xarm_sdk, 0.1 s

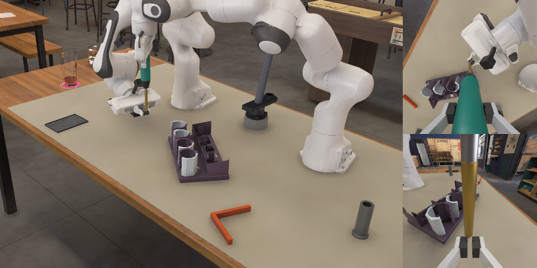R 429 -213 118, 17 96 -22, 99 -17 1, 6. L 431 -201 323, 0 0 -100, -77 -64 0, 36. Camera 1479 1068 888, -65 -61 -46, -70 72 4
right.set_servo_cartesian([428.6, -212.6, 118.5, 178.5, -77.4, 81.8])
right.set_gripper_position(65)
left.set_servo_cartesian([431.0, -201.1, 322.6, 179.7, 0.0, -50.0])
left.set_gripper_position(381)

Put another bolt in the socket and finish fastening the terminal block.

right.set_servo_cartesian([426.7, -231.5, 122.1, 180.4, -74.6, 79.9])
right.set_gripper_position(97)
left.set_servo_cartesian([430.9, -201.2, 323.6, 179.7, 0.2, -49.9])
left.set_gripper_position(279)
